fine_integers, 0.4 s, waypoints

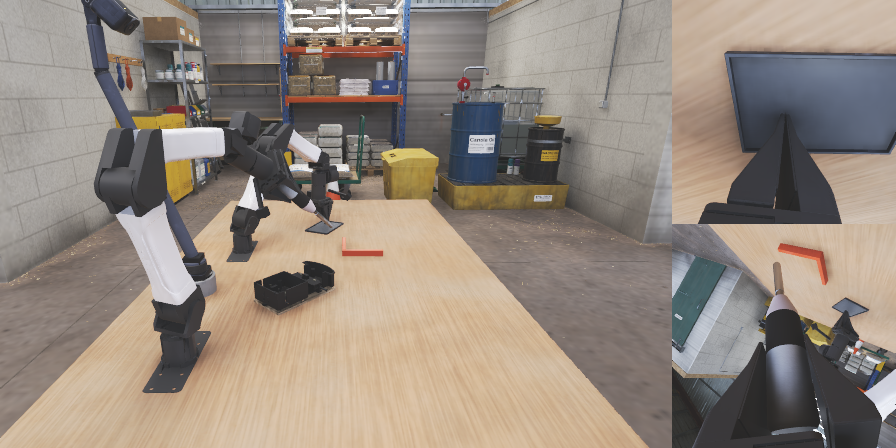R 264 15 255, 58 64 -50, -77 22 -60, 36. L 337 578 15, -3 2 -100, -60 -80 0, 2. Camera 368 -1014 498, 0 96 -30, 100 -1 -1
26414,1534,25464,-15061,14599,439,3600,33660,57812,1537,-29694,10001,536,171

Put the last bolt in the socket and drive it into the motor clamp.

26414,1534,25465,-15053,14608,440,2600,33518,57623,1532,-29778,10043,580,1671
